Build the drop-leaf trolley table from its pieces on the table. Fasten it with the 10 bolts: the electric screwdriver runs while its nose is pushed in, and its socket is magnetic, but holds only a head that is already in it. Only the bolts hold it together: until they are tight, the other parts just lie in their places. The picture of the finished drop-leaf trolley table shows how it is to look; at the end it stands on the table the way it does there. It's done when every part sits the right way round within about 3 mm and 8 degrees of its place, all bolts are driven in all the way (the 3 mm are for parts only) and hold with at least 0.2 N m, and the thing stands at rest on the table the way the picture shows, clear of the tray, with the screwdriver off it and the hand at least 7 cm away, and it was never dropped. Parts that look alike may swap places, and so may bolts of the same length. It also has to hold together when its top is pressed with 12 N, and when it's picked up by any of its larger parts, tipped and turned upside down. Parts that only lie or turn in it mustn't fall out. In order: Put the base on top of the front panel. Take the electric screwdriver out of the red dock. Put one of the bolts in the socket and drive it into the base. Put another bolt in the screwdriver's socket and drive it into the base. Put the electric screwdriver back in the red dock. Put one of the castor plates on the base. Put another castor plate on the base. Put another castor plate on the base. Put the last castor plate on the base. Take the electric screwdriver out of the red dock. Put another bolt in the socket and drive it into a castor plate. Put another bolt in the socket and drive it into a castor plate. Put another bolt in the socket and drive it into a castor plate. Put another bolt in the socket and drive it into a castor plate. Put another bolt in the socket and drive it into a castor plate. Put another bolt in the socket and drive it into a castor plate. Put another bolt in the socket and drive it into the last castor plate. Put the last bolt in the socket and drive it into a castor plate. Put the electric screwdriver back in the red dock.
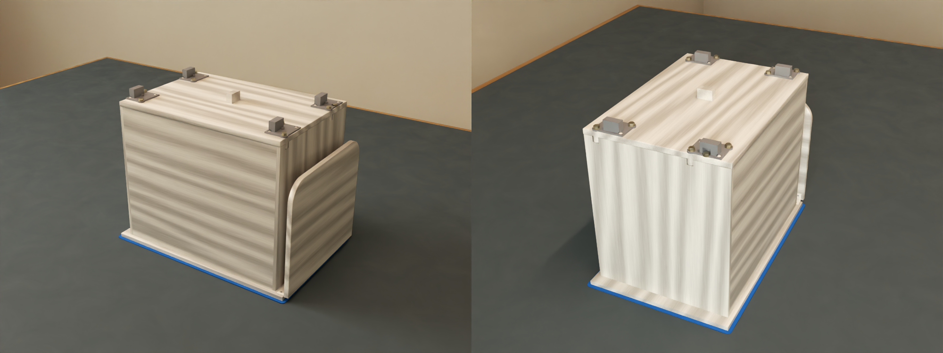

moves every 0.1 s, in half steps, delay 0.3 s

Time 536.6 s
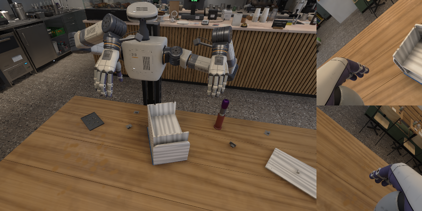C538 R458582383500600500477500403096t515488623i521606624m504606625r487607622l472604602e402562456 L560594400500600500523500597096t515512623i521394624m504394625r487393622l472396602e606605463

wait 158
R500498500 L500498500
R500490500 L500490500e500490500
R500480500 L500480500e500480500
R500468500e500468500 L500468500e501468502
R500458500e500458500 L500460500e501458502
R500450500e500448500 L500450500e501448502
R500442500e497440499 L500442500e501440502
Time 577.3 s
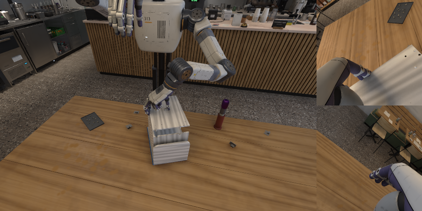C538 R483527377500600500478500402096t515488623i521606624m504606625r487607622l472604602e427507450 L502618389510599503598490516079t515498625i524404627m506404625r490457555l479458551e585591434

Li501500499m500504500
L501508497i500500499
L499522494
L499530494502502499500
L499530498
L500524500
L500520500
L500512500
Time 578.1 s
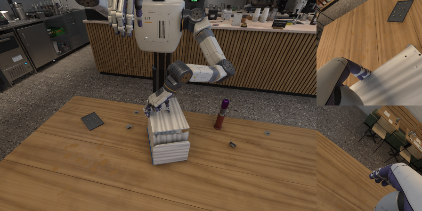C538 R483527377500600500478500402096t515488623i521606624m504606625r487607622l472604602e427507450 L502622388510599504598489515079t515498625i524404627m506404625r490457555l479458551e584592435

L500508500
hold
hold
L502502499
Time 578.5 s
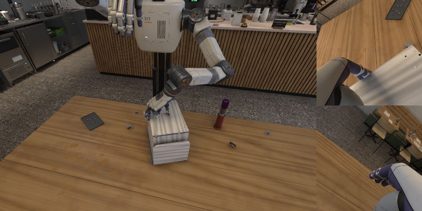C538 R483526377500600500478500402096t515488623i521606624m504606625r487607622l472604602e427507450 L502625388510599504598489515079t515498625i524404627m506404625r490457555l479458551e584593435

L504502500i500500499
Lm501503500
L504502500i500501499
L504498500i501501499
L504498500t499490500i501501499m500504500
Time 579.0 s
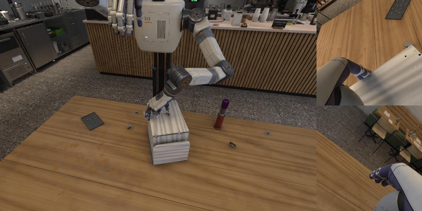C538 R483527377500600500478500402096t515488623i521606624m504606625r487607622l472604602e427507450 L503626388511599504598489515079t515498625i523404627m506404625r490457555l479458551e584593435

L505500502i501501499
Li500501499
L504502500t499492500i500502499
Lm500505500
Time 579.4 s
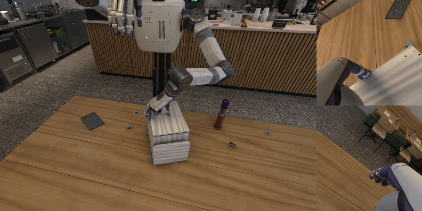C538 R483527377500600500478500402096t515488623i521606624m504606625r487607622l472604602e427507450 L503626388510599504598489515079t516497625i524403627m506404625r490457555l479458551e585593436

L500504500
L497502499t498494501i500504501m500507501
L496502500t498491500i500506501m500509500
hold
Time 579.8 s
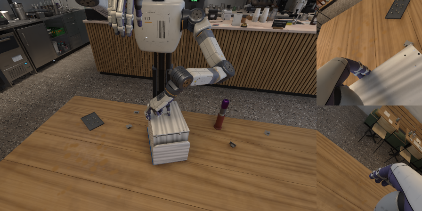C538 R483526377500600500478500402096t515488623i521606624m504606625r487607622l472604602e427507450 L503626388510599504598489515079t516496625i524402625m506402625r490457555l479458551e585593436

Lt499489500m500507500
hold
hold
hold
hold
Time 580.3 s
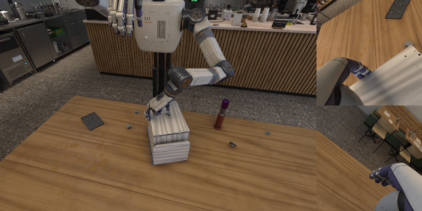C538 R483527377500600500478500402096t515488623i521606624m504606625r487607622l472604602e427507450 L503626388510599504598489515079t515498625i524404626m506404625r490457555l479458551e585593436

Le495508504
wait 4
L502500499
hold
hold
L504500500
hold
Li500505500
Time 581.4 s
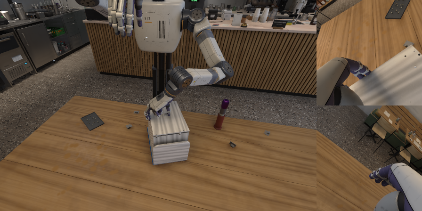C538 R483527377500600500478500402096t515488623i521606624m504606625r487607622l472604602e427507450 L503626388510599504598489515079t515498625i524403626m506404625r490457555l479458551e584594436

L504502500
hold
Lt498490500i500506501
L502500499
hold
L502502499m500508500
L500502500
hold
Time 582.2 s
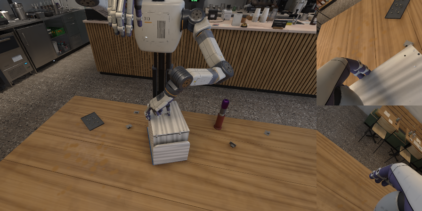C538 R483527377500600500478500402096t515488623i521606624m504606625r487607622l472604602e427507450 L503626388510599504598489515079t515497625i524403625m506403625r490457555l479458551e585594436

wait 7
L502500499t499490501
L499494498503500501500i499506501
L498492496
L497498497503500503500
L497504497t499489500
L497506497503502501500
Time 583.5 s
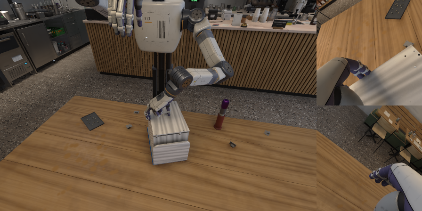C538 R483527377500600500478500402096t515488623i521606624m504606625r487607622l472604602e427507450 L503625388510599505598489515079t515497625i524403625m506404625r490457555l479458551e584594436

L497504499
Li500505501m501506500
hold
hold
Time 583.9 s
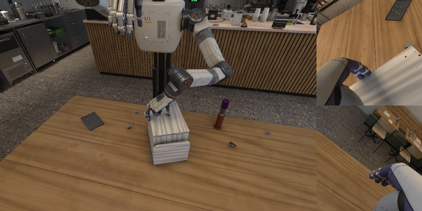C538 R483526377500600500478500402096t515488623i521606624m504606625r487607622l472604602e427507450 L503626388509599506598490515079t515498625i523404625m506405625r490457555l479458551e583594436

L502500499
L503502501500500500500
L504502500
Lm500506500
L504500500
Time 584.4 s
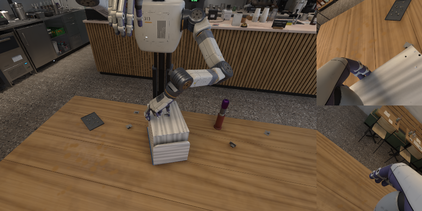C538 R483527377500600500478500402096t515488623i521606624m504606625r487607622l472604602e427507450 L503626388509599506598490515079t515498625i524404626m507405625r490457555l479458551e584594436

L506500499
hold
L506502499i500507501
L507502501t499490500
L509502501m500508500
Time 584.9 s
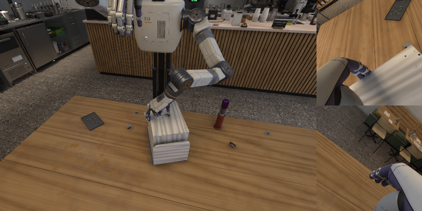C538 R483527377500600500478500402096t515488623i521606624m504606625r487607622l472604602e427507450 L503627388509599506598490515079t515497625i524403625m507403625r490457555l479458551e584595436

L509502501t499491500
L511502500
Li499509501
L509504501m500510500
Lt499493501
L506502499
L504502500
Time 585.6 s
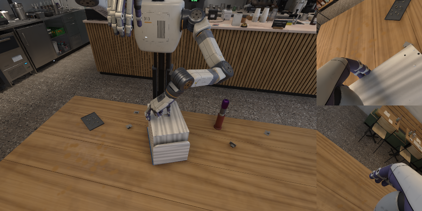C538 R483527377500600500478500402096t515488623i521606624m504606625r487607622l472604602e427507450 L504626388509599506598490515079t515495625i524402625m507402625r490457555l479458551e585595436

L504504500
hold
Lt500492500
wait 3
Le492512508
Lm499509500
hold
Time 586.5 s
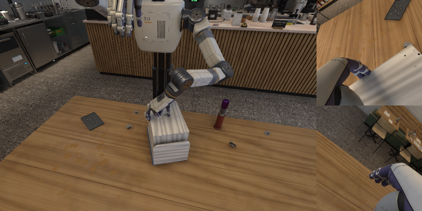C538 R483527377500600500478500402096t515488623i521606624m504606625r487607622l472604602e427507450 L503627388509599506598490515079t515496625i524402625m507402625r490457555l479458551e584595436

hold
Lt500496500i500504501m500504500
Lt501500500i501500500m501500500
Lt500502500i500498500m500498500
L504502500t500505500i500496500m500496500
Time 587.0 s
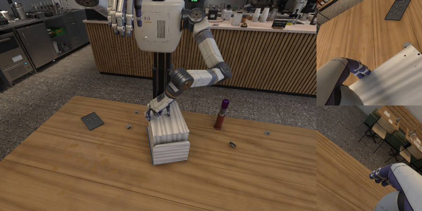C538 R483527377500600500478500402096t515488623i521606624m504606625r487607622l472604602e427507450 L503627388509599506598490515079t515496625i524402625m506402625r490457555l479458551e583596437

Li499498500m500497500
Li500498500m500498500
Lt500502500
hold
Lt500509499i500499500m500497500r500501502l500502502
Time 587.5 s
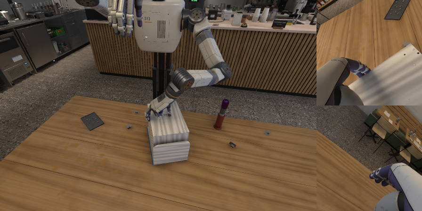C538 R483527377500600500478500402096t515488623i521606624m504606625r487607622l472604602e427507450 L504627388509599506598490515089t515501625i524397625m507397625r490457555l479458551e583596437

Lt500511498m500498500r500502506l500502505
Lt500511497r500501505l500501506
Lt500503499r500501506l500501505
Lm500499500r500501505l500500504
Lt500498501r500501505
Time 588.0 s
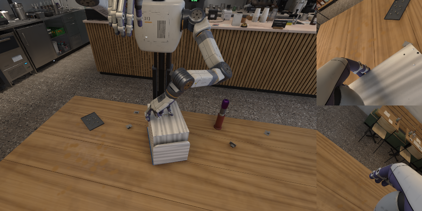C538 R483527377500600500478500402096t515488623i521606624m504606625r487607622l472604602e427507450 L504627388509599506598490515096t515512623i524395625m507395625r490459560l479460556e583596437

Ll500500501
hold
hold
hold
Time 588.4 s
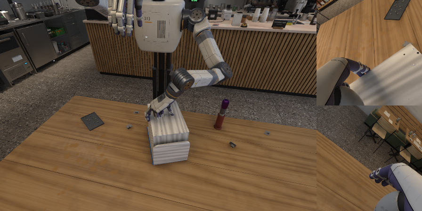C538 R483527377500600500478500402096t515488623i521606624m504606625r487607622l472604602e427507450 L504627388509599506598490515096t515511623i524396625m507395625r490460566l479461559e583596437

L500492500
L500480500
L500466500
L500456500
L500446500
L500436500
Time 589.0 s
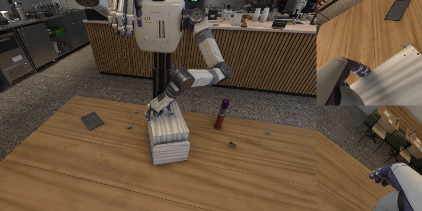C538 R483527377500600500478500402096t515488623i521606624m504606625r487607622l472604602e427507450 L504624388509599506598490515096t515511623i524396625m507394625r490460566l479461559e583595436

L500436500
L499446498
L500466500
L500484500
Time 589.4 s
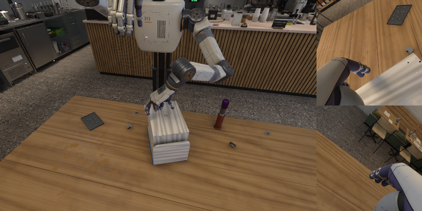C538 R483527377500600500478500402096t515488623i521606624m504606625r487607622l472604602e427507450 L504613388509599506598490515096t515511623i524396625m507394625r490460566l479461559e583591433

hold
hold
hold
hold
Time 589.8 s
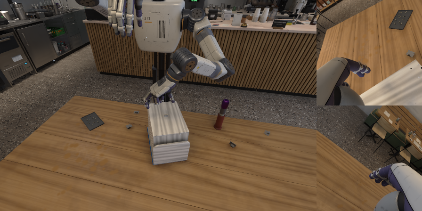C538 R483527377500600500478500402096t515488623i521606624m504606625r487607622l472604602e427507450 L504607388509599506598490515096t515511623i524396625m507394625r490460566l479461559e582589432

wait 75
Li499499500
Lt500501500m499500501r500501506l500501502
Li498499500r499497528l501502517
Li498499500m498499501r498469552l498487541
Lm498499500r498441548l493454546
Lr499443526l492435525
Lr499463504l493449503
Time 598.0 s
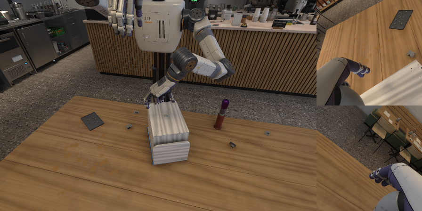C538 R483527377500600500478500402096t515488623i521606624m504606625r487607622l472604602e427507450 L504607388509599506598490515096t515512623i523395625m506394626r489461584l480464570e582589432

Lr500483498l500478494
Ll500492496
hold
L508500503502498504500
